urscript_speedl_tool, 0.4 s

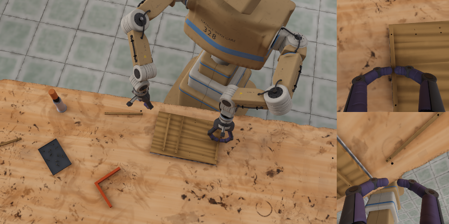R -82 1677 707, 2 100 2, -71 0 71, 16, tips 0 -17 130, 0 16 130. L 274 1714 528, -9 90 -42, -98 0 21, 3, tips 0 11 130, 0 -9 130. Base. Camera 1742, 2 93 37, 100 -2 0

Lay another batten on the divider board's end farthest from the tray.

speedl(in_tool([0.000, 0.000, 0.000, 0.00, 0.00, 0.00]), a=5) # right
rq_move(221) # right
set_thumb([0.000, 0.000, 0.000]) # right
set_index([0.000, 0.000, 0.000]) # right
speedl(in_tool([0.004, -0.002, 0.001, 0.00, -0.02, 0.02]), a=5) # left
rq_move(255) # left
set_thumb([0.000, 0.000, 0.000]) # left
set_index([0.000, 0.000, 0.000]) # left
set_base([0.000, 0.000, 0.000])
